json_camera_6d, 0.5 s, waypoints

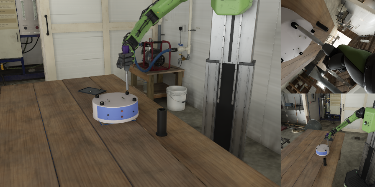R -114 -139 1249, -70 35 -62, 71 37 -60, 0, tips 35 65 102, 20 38 68, 6 37 68, -9 33 64. Base. Camera 508, -1 -95 -31
{"arm": {"position": [-0.114, -0.139, 1.249], "rotation": [-0.021, 0.859, 0.512, 0.712, 0.372, -0.595], "gripper": 0.000, "thumb": [0.035, 0.065, 0.102], "index": [0.020, 0.038, 0.068], "middle": [0.006, 0.037, 0.068], "ring": [-0.009, 0.033, 0.064]}, "base": [0.000, 0.000, 0.000]}

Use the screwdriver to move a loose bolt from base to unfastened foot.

{"arm": {"position": [-0.122, -0.141, 1.239], "rotation": [0.030, 0.793, 0.608, 0.561, 0.491, -0.667], "gripper": 0.000, "thumb": [0.033, 0.068, 0.100], "index": [0.020, 0.044, 0.056], "middle": [0.005, 0.045, 0.056], "ring": [-0.010, 0.043, 0.049]}, "base": [0.000, 0.000, 0.000]}
